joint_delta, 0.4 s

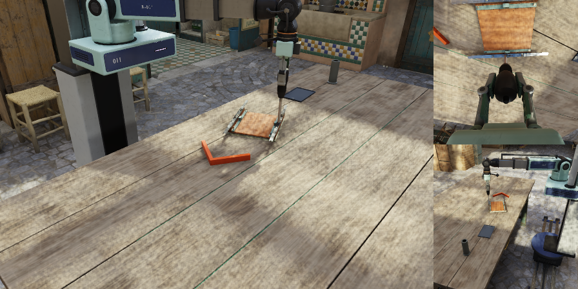R joints -23 92 100 100 0 -92 -1, 657 253 202, -1 1 -100, -41 91 1, 37. Torso joints 680. Base. Camera 1292 -750 610, -60 63 -50, 73 68 0

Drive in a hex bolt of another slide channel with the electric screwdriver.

R500508500500499492500463 B500500500
